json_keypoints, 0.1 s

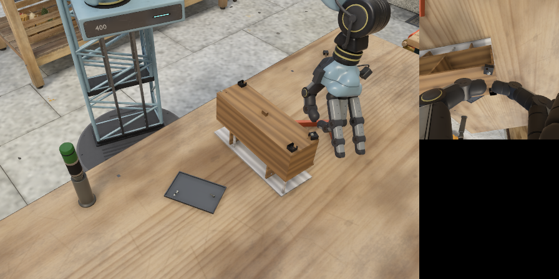R 812 345 973, 4 -23 -97, 100 0 4, 8, tips 0 -17 158, 30 125 157, 0 15 160, -30 125 157. Base. Camera 1377 -184 1638, -65 28 -71, 39 92 0
{"arm": {"points": [807.4, 372.2, 1090.1, 798.2, 345.2, 972.7, 826.2, 345.1, 973.9], "thumb": [0.0, -16.6, 157.6], "index": [30.3, 124.6, 156.9], "middle": [0.0, 14.6, 160.1], "ring": [-30.3, 124.7, 157.1]}, "base": [0.0, 0.0, 0.000]}

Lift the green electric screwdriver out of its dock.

{"arm": {"points": [808.1, 372.8, 1100.6, 798.4, 345.6, 983.3, 826.7, 345.4, 984.4], "thumb": [0.0, -17.0, 158.1], "index": [30.3, 124.5, 157.0], "middle": [0.0, 15.1, 160.0], "ring": [-30.3, 124.7, 157.2]}}
